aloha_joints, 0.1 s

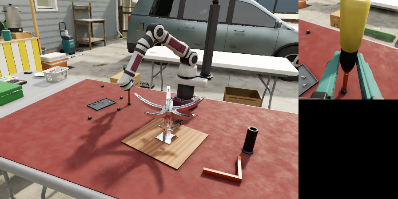R joints 31 53 96 -84 110 -61, 156 -306 142, -88 -35 -33, -37 93 0, 29. Camera 1217 218 557, -86 -32 -40, -36 93 3
[0.541, 0.925, 1.667, -1.474, 1.926, -1.056, 0.37]

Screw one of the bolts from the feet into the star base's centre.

[0.541, 0.932, 1.664, -1.474, 1.925, -1.055, 0.00]
